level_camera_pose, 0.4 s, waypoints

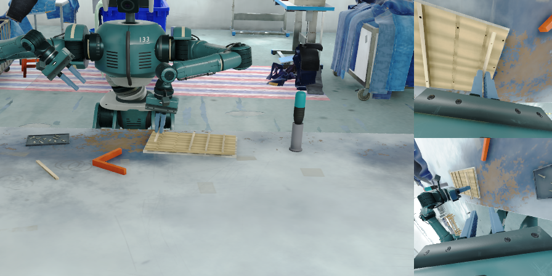R -434 497 1832, 71 71 3, -71 71 -3, 26. L -152 653 1818, -11 99 0, -99 -11 6, 5. Base. Camera 705, 1 35 94, 100 -3 0
R392624708571571503429571497026 L462663704489599500401489506005 B500500500

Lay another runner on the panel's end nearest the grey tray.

L462665704488599500401488506000
